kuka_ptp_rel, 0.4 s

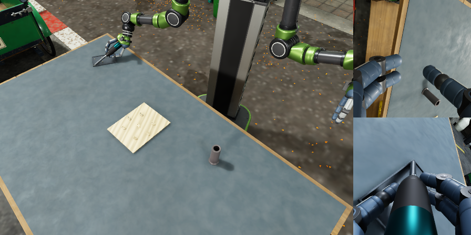R joints 92 6 72 40 -88 -37, 244 -677 58, 76 -48 -43, -10 -75 66, 21, tips 0 -21 145, 12 17 146, -12 16 146. L joints 68 1 112 70 -86 114, 400 541 257, 54 -8 -84, 82 -15 55, 26, tips 0 22 146, 12 -21 147, -12 -21 147. Torso joints 698. Base. Camera 1194 251 992, -56 -28 -78, -44 90 0

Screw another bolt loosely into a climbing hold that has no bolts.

R: PTP_REL {A1 -0.66, A2 -1.91, A3 5.61, A4 -0.54, A5 -2.73, A6 5.64}
R: GRIP(6.1)
L: GRIP(26.0)
